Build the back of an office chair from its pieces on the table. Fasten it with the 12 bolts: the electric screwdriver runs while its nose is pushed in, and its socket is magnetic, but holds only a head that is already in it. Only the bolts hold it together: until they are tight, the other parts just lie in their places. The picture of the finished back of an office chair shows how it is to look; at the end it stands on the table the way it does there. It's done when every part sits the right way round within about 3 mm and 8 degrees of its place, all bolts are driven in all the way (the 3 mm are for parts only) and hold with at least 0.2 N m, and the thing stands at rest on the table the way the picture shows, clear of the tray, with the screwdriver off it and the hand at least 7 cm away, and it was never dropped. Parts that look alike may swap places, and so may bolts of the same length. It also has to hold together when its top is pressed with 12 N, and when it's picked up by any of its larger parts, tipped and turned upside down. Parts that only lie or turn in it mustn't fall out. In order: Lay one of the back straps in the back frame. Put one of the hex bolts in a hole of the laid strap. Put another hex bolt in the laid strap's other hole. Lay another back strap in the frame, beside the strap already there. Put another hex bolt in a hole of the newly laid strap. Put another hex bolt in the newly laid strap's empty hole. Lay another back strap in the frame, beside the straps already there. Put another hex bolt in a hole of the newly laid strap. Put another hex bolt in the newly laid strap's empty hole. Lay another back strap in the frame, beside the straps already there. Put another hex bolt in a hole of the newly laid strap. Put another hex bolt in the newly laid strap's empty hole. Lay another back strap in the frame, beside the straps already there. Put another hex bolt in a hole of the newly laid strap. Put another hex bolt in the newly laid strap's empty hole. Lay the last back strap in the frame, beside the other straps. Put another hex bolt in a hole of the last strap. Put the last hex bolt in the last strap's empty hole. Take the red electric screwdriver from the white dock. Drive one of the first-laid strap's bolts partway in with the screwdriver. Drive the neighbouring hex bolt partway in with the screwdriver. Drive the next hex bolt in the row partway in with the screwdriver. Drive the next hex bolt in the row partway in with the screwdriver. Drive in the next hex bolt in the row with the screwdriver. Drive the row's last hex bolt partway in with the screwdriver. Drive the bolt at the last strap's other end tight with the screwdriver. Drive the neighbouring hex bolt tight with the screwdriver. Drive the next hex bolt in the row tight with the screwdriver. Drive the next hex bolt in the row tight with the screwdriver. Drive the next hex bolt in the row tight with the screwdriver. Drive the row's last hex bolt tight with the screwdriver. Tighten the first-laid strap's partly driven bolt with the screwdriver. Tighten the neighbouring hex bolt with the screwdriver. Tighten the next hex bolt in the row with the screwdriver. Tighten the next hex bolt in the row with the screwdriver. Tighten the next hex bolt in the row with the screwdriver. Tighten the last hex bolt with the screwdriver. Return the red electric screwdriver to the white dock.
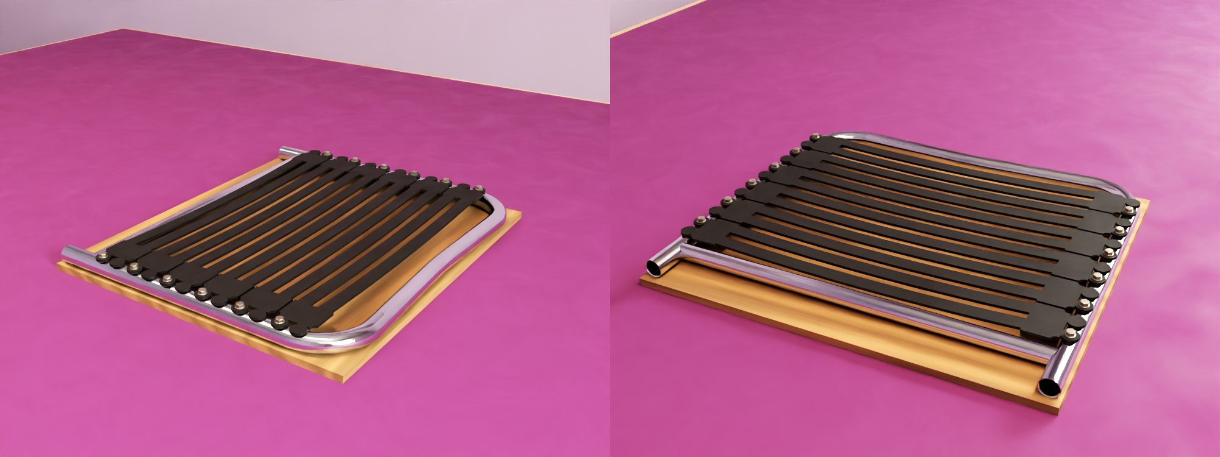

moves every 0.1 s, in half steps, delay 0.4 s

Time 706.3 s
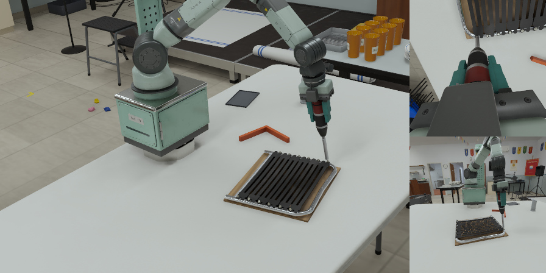C528 R578706648516599500415514550037e519600693

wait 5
R500500500
R500506500
R500510500
R500508500
hold
hold
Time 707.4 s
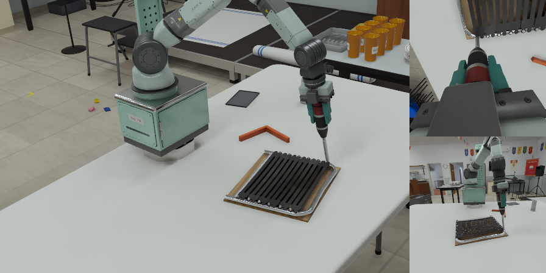C528 R578707648516599500415514550037e520601692

hold
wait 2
R504504499499500504500
R514502498501500508500
R524500499502500514500
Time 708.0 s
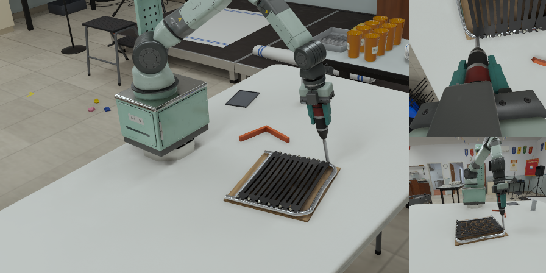C528 R579707648517599500415514550037e520601692

R528498500500500516500
R526498502498500516500
R520498503498500512500
R512498502499500506500
R504498501500500502500
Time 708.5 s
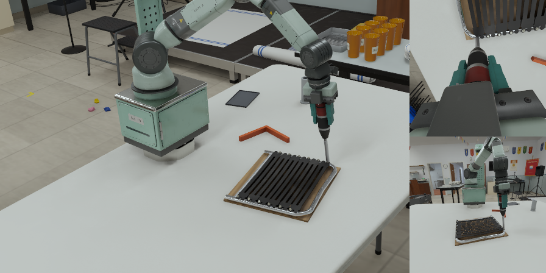C528 R582707647508600501414506550037e524608693

hold
hold
hold
hold
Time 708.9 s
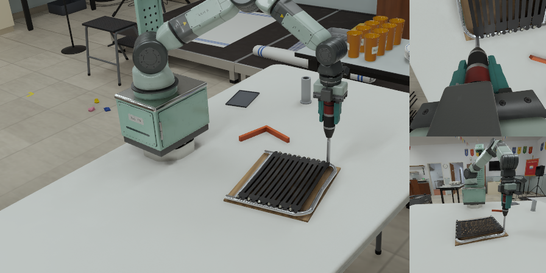C528 R585707648500600500414500550037e527612693

hold
hold
hold
hold
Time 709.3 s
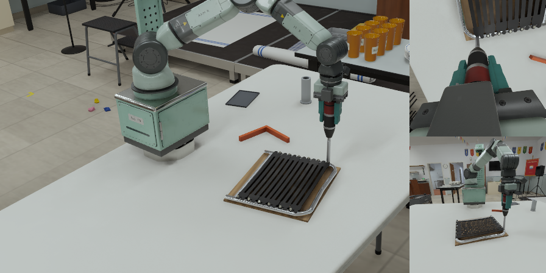C528 R585707648500600500414500550037e527612693

hold
hold
hold
hold
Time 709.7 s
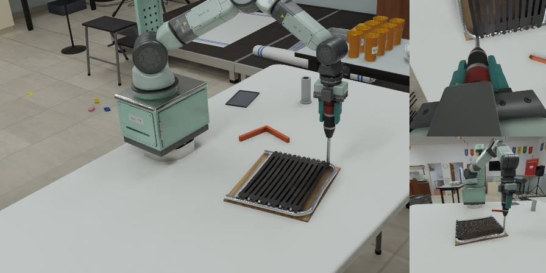C528 R585707648500600500414500550037e527612693

hold
hold
hold
R500502500
R500508500
R500512500
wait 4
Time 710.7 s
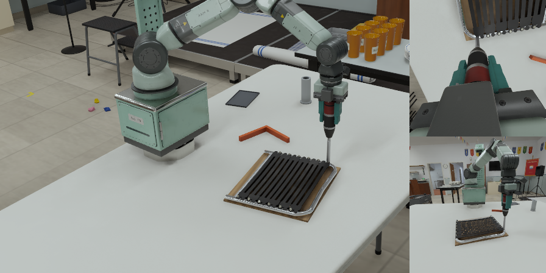C528 R585707648500600500414500550037e527613693

hold
hold
hold
hold
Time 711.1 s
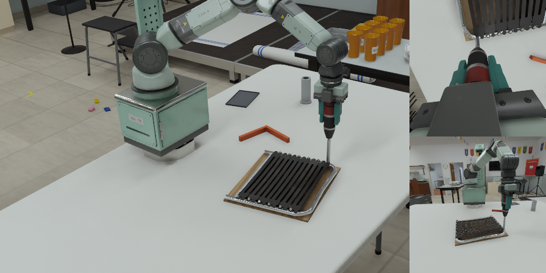C528 R585707648500600500414500550037e527613693

hold
hold
hold
hold
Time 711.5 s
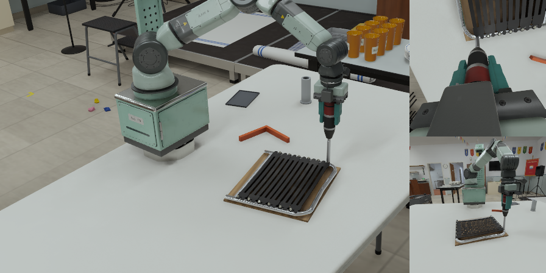C528 R585707648500600500414500550037e527613693

hold
hold
hold
hold
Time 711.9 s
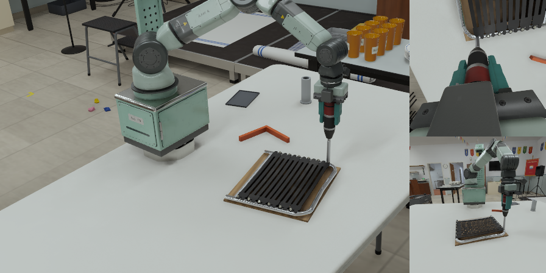C528 R585707648500600500414500550037e527613693

hold
hold
hold
hold
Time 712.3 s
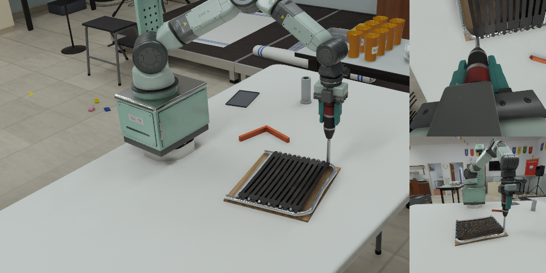C528 R585707648500600500414500550037e527613693

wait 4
R500504500
R500498500500494500500
R500490502500488500500
R500490502500488500500
R500490500
R500494500500498500500
hold
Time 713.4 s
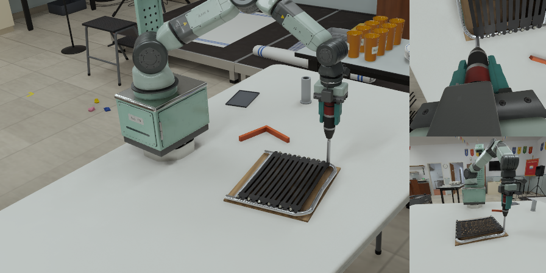C528 R585707648500600500412500548037e527612693

hold
hold
hold
hold
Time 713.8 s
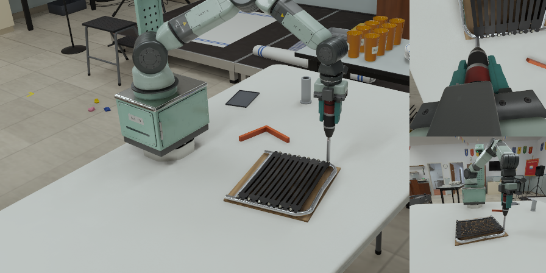C528 R585706648500600500410500544037e527612693

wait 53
R500492498
R498486498
R497478493500494500500
R493474491500486500500
R490470482500474500500
R486468472500464500500
R483472463500456500500
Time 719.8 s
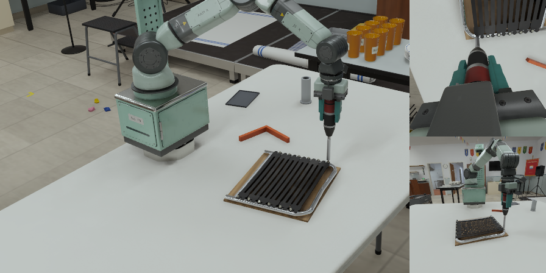C528 R585705648500600500410500544037e526611692

R479478463500448500500
R477482462500446500500
R475484460500446500500e486486472
R476488458500444500500
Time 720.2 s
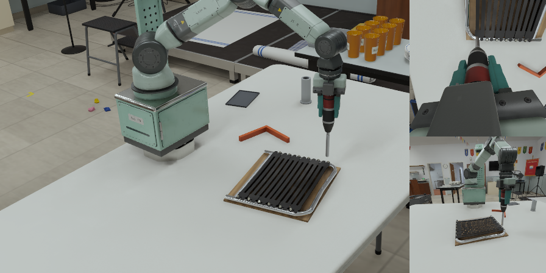C528 R582698643500600500403500523037e523606688

R477492460500444500500
R477494460500444500500
R477496460500446500500
R475498460500446500500
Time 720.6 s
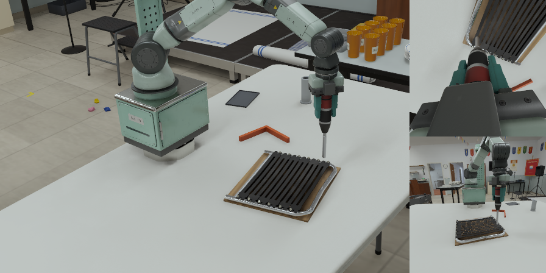C528 R578695635500600500401500484037e520603682

R473500460500446500500
R473498460500444500500
R473496460500444500500
R475496460500444500500
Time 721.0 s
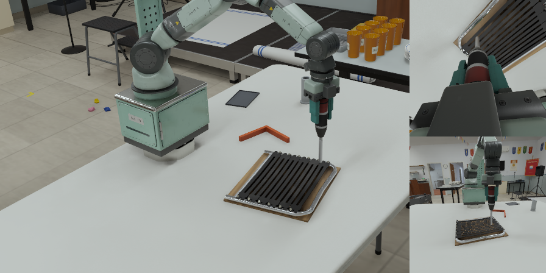C528 R573695628500600500413500451037e518601676

R475498460500446500500
R475498460500446500500
R475498462500444500500
R475498462500446500500
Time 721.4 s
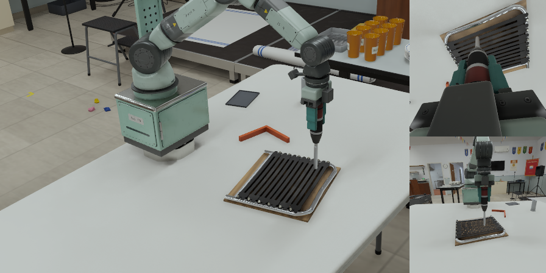C528 R568695619500600500440500420037e514600668

R473498460498444500500
R473498460500444500500e484500473
R473498462500444500500
R473498464500446500500
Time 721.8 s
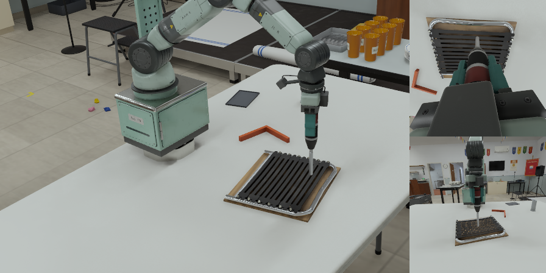C528 R563695611500600500476500403037e510599661

R473498464500446500500
R471498462500446500500
R471500462500444500500
R471500462500444500500
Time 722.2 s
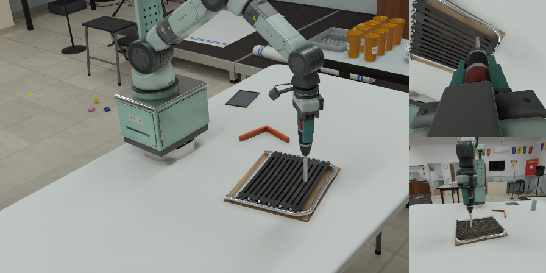C528 R557695602500600500517500401037e506600654

R473500464500446500500
R475498466500450500500
R478496471500456500500
R483496477500468498500
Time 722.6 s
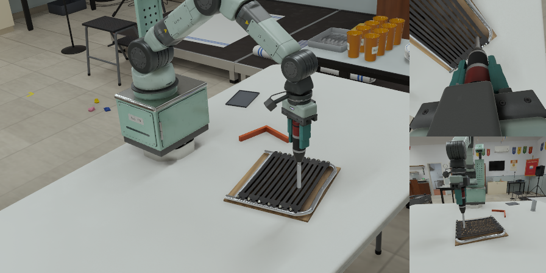C528 R550695594499600500558500419037e500600646

R488498486500478498500
R493498493500488500500
hold
hold
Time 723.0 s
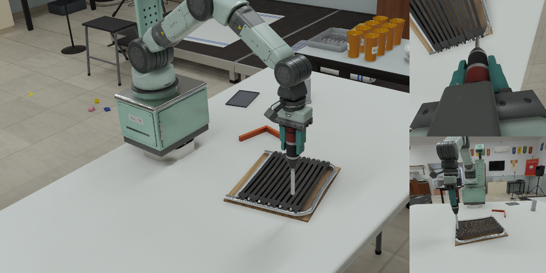C528 R546695587499600500581501441037e496601642

hold
hold
hold
hold
